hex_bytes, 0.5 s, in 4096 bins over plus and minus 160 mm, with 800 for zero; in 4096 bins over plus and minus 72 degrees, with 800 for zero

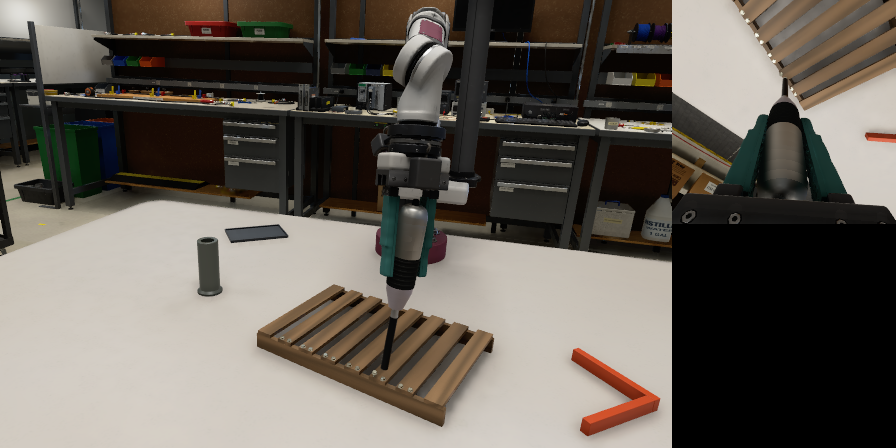R 92 236 564, -5 98 -21, 95 11 30, 35. Camera 428, 1 31 95, 100 -3 0

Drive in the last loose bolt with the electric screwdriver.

81C70D8317587FF81CFFF
